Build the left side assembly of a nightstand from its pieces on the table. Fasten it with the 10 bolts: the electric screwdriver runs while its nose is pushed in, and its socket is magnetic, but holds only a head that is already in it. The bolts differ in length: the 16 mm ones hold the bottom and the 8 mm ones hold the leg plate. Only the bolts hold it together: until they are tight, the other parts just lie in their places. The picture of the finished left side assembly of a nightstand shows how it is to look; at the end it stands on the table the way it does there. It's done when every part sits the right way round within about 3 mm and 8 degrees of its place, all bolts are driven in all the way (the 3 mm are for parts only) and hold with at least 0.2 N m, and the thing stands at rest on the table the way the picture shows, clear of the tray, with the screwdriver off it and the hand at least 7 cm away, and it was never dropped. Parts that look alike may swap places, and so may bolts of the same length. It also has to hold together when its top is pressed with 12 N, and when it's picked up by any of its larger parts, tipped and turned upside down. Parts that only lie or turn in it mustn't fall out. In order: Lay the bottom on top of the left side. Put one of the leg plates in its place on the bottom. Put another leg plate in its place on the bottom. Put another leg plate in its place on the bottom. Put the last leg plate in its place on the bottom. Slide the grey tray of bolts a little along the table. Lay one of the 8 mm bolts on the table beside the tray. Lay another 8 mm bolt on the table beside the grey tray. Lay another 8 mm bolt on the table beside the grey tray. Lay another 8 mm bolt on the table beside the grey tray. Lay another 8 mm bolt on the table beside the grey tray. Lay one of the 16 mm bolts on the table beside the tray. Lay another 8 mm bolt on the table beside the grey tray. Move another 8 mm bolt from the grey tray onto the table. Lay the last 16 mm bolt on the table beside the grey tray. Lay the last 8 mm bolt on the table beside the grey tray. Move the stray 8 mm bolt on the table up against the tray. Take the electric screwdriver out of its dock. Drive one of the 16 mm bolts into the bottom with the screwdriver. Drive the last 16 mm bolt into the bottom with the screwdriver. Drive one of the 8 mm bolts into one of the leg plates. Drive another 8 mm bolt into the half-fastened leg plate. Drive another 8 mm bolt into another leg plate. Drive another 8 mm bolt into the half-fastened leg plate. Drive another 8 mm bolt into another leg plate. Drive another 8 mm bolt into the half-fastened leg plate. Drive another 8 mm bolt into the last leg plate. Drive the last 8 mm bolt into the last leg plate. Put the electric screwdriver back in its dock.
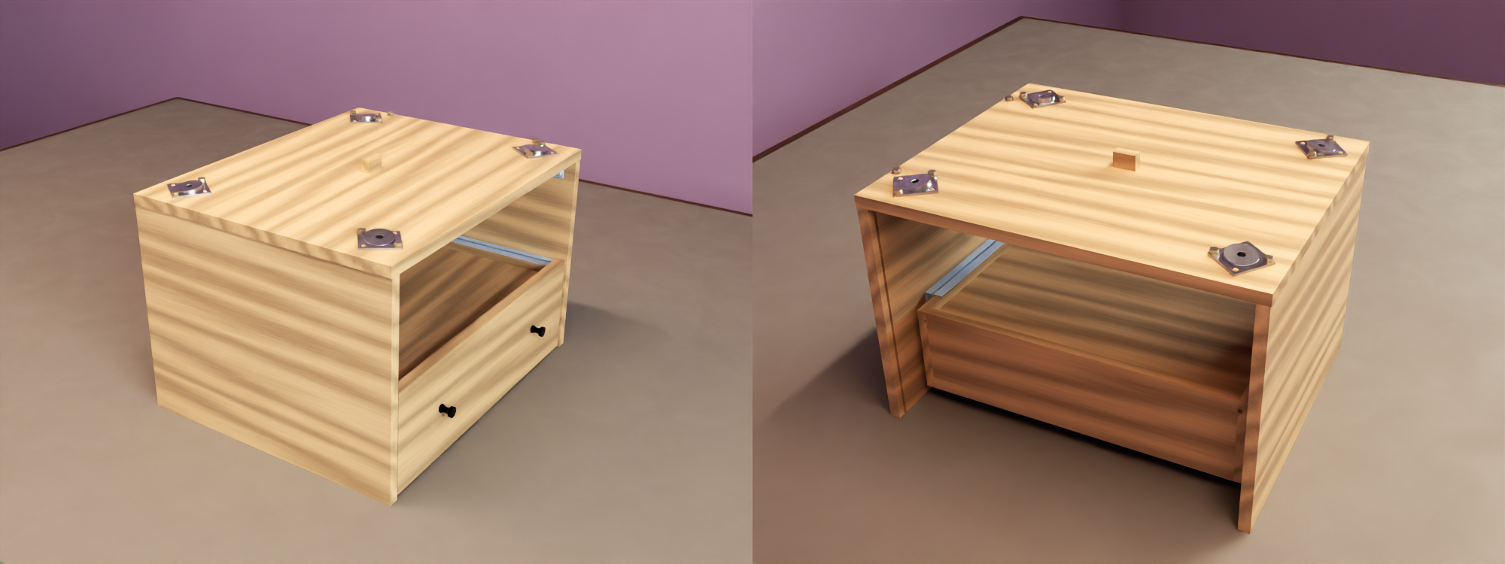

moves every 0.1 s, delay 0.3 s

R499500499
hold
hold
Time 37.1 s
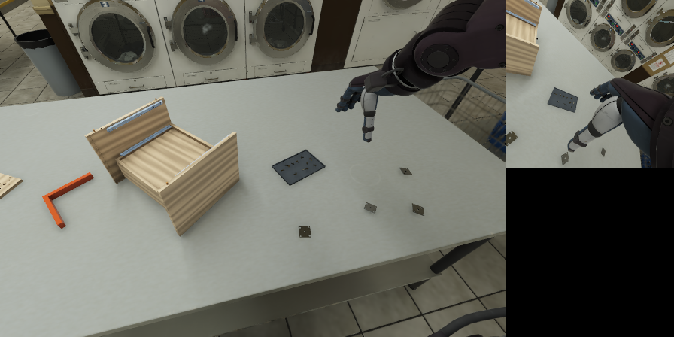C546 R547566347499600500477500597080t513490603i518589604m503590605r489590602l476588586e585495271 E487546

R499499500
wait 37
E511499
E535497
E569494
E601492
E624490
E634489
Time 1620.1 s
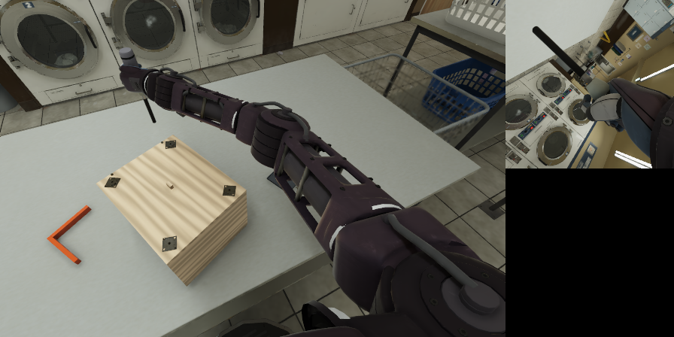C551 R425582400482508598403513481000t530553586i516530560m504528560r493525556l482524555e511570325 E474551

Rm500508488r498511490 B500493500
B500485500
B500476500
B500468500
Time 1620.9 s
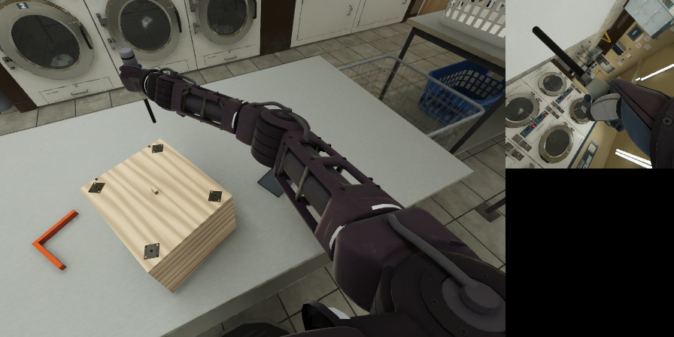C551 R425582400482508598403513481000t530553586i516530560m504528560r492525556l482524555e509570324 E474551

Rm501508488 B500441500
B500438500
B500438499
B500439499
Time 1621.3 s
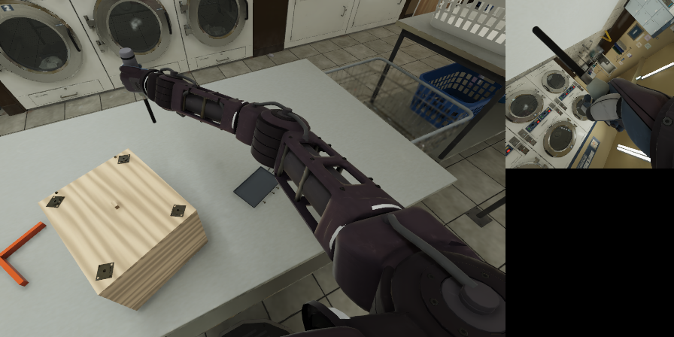C551 R425582400482508598403513481000t530553586i516530560m504528560r493525556l482524555e508570323 E474551

B500440500
Rm500508488 B500443500
Ri502509484 B500448500
B500454499
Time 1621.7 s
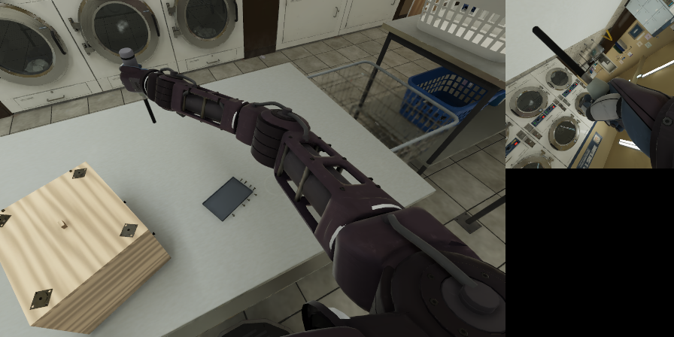C551 R425582400482508598403513481000t530553586i516530560m505528560r493525556l482524555e508570323 E474551

B500460499
Rl500509483 B500467500
Rm499508488 B500475500
B500484500
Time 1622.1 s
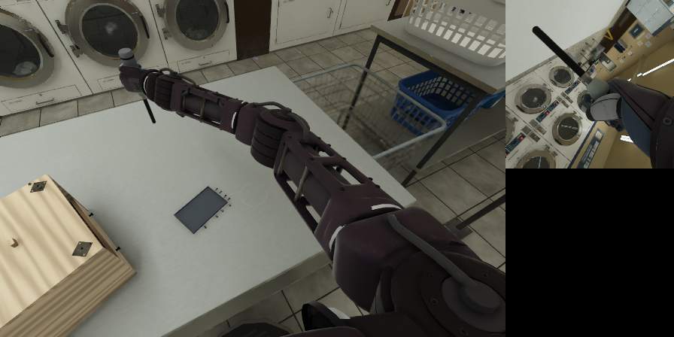C551 R425582400482508598403513481000t530553586i517530560m505528560r493525556l482524555e508570323 E474551

B500493500
hold
hold
hold
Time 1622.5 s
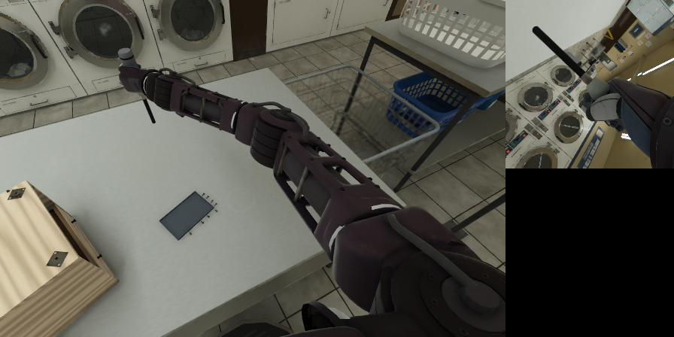C552 R424582400482508598403513481000t530553586i517530560m504528560r493525556l482524555e509570324 E474551

hold
hold
Rm500508488
hold
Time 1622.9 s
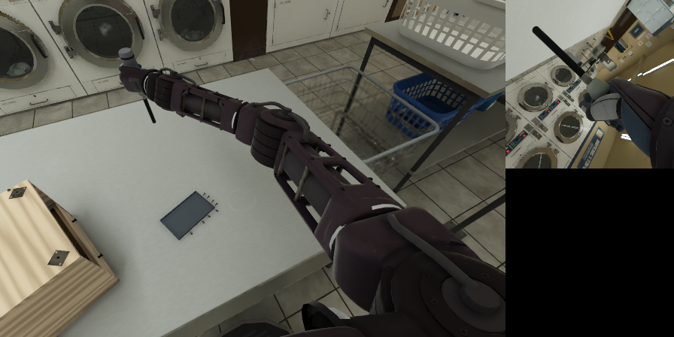C551 R425582400482508598403513481000t530553586i517530560m504528560r493525556l482524555e511570325 E474551

Ri501509485
hold
hold
hold
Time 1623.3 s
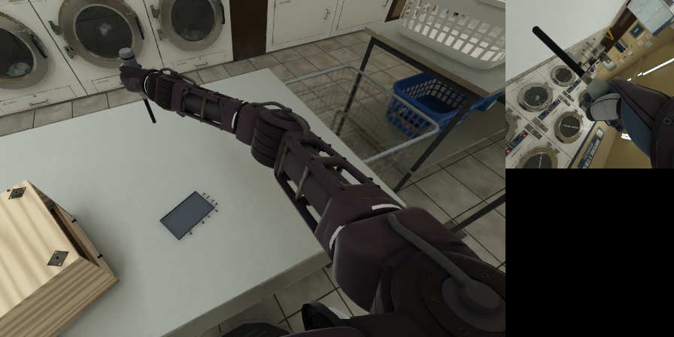C551 R425582400482508598403513481000t530553586i517530560m504528560r493525556l482524555e511570325 E474551

hold
hold
hold
hold
hold
Rm501508488
hold
hold
hold
hold
Rm500508488
hold
hold
Rr498511491
Rm499508488
Ri502509485
hold
hold
hold
Rr499511490
hold
Rm500508488
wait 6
Rl500510484
hold
Rm501508488
hold
Ri501509485
Rr498511491
Rm500508488
hold
Rr499511491
hold
R505499496497500500500
R520499487488499501500m499508488
R535501479479499502500
R544503474474498502500
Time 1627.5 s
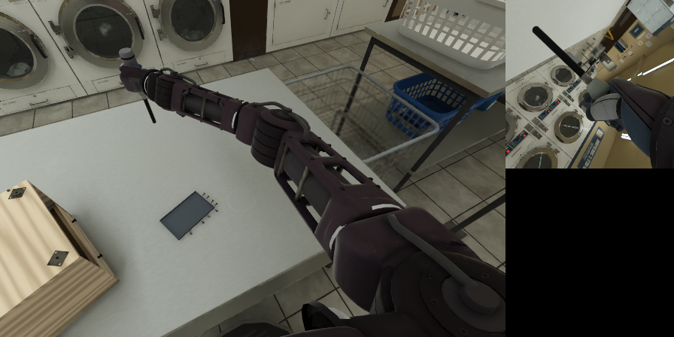C551 R425582400482508598403513481000t530553586i516530560m505528560r493525556l482524555e511570325 E474551

R545504474474498502500
R544503475474498502500
R542503475473498502500
R543503474473498501500l499509484
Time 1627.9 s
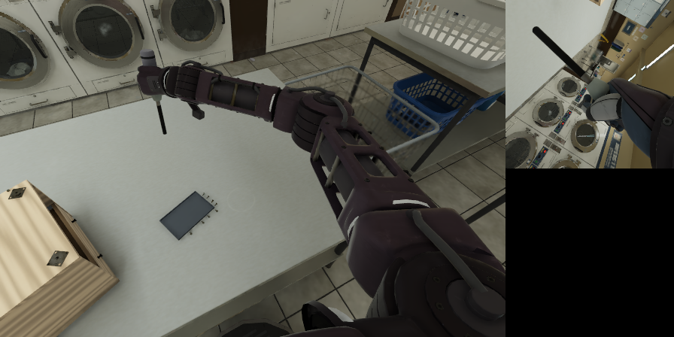C551 R440584392479535591403504477000t530553586i516530560m504528560r493525556l482524555e528565329 E474551

R541503472474499501500m500508488
R533504468476501500500
R523506464479504499500
R512509457481507497500
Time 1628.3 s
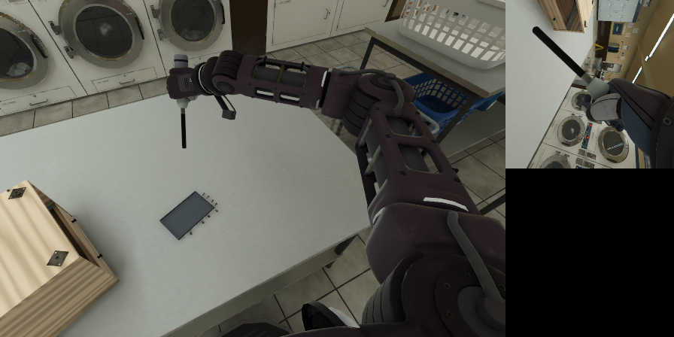C551 R458587381476565572403492475000t530553586i516530560m504528560r493525556l482524555e548557329 E474551

R505511452483509495500
R502512450484510494500
R502512450484511494500
R501512451484511494500m501508488e496500501
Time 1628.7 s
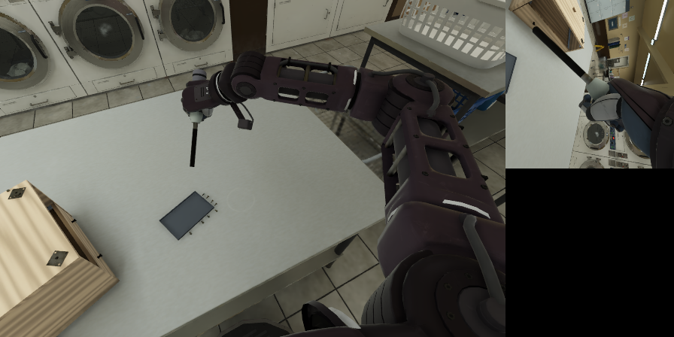C551 R466591364482583552402488485000t530553586i516530560m504528560r493525556l482524555e559555327 E474551

R500512451484511494500
R499512451484510495500l500509483
R499512452485510495500r499511490
R500513454485510494500
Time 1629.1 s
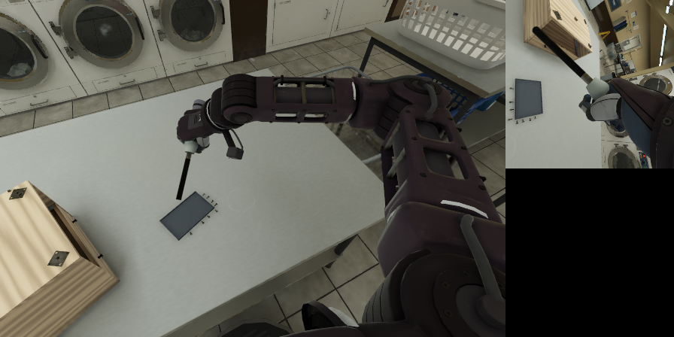C551 R468598344496594534400495502000t530553586i516530560m505528560r493525556l482524555e560557326 E474551

R502513457484511494500i502509485e488505504
R505512466483513495500m500508488
R509510477482515496500
R514508488480518497500
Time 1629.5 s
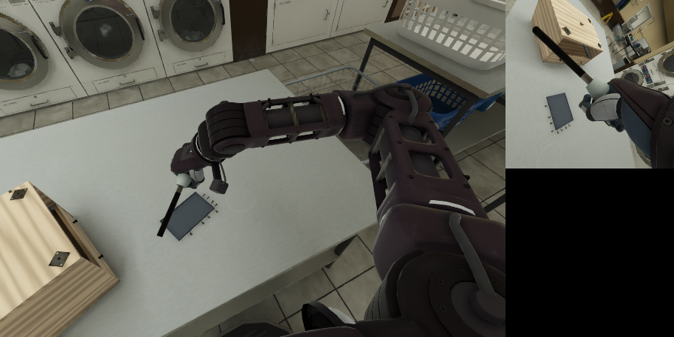C551 R469604324507599512402504518000t530553586i516530560m505528560r493525556l482524555e555560328 E474551

R518508497479521498500
R519508501478522498500
R519507502479521498500m499508488r498511491
R519507503479522498500l501510484
